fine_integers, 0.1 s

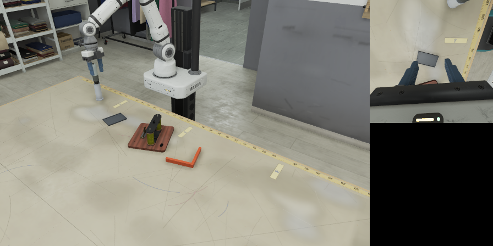R 511 -101 249, 3 10 -99, -99 -9 -4, 55. Base. Camera 1359 1109 844, -67 -49 -55, -59 81 0
51087,-10058,24887,-22553,20514,652,5524,0,0,0

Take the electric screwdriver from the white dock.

48237,-14739,26570,-22751,20874,340,5524,3,0,1
